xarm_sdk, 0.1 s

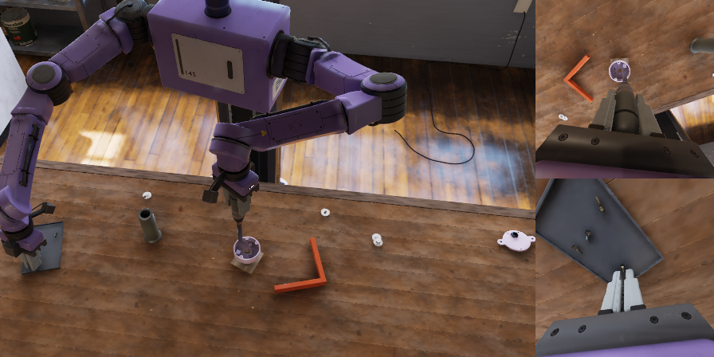R 685 -273 782, 17 0 -98, 2 100 0, 7. L 462 220 999, -1 0 -100, -36 -93 0, 31. Base. Camera 1048 521 1923, -58 -22 -79, -36 93 0
right.set_servo_cartesian([685.4, -272.9, 781.8, -179.9, 9.9, 179.0])
right.set_gripper_position(65)
left.set_servo_cartesian([462.4, 220.4, 998.7, -180.0, 0.3, -21.0])
left.set_gripper_position(280)
base.move(0.0, 0.0, 0.0)

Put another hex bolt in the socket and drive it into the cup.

right.set_servo_cartesian([685.5, -272.9, 775.6, -179.9, 10.0, 178.7])
right.set_gripper_position(78)
left.set_servo_cartesian([462.2, 220.5, 999.6, -180.0, 0.3, -21.0])
left.set_gripper_position(10)
